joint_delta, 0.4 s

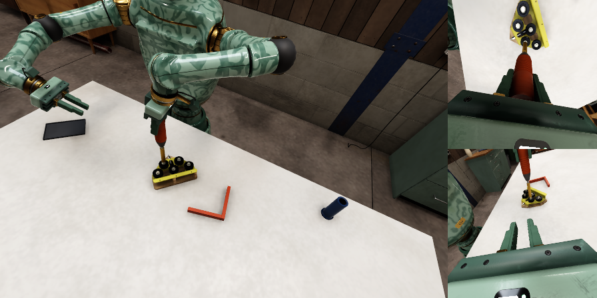R joints 87 37 -83 76 -60 83 -108, 534 -75 198, -28 86 -42, 95 30 -2, 22. L joints -46 129 61 110 -89 82 128, 488 210 236, 5 -22 -97, 98 18 1, 36. Torso joints 253. Base. Camera 851 551 711, -63 -20 -75, -44 88 14

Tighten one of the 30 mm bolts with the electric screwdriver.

R500499499499499501500500 L491500495505495485508490 B500500500
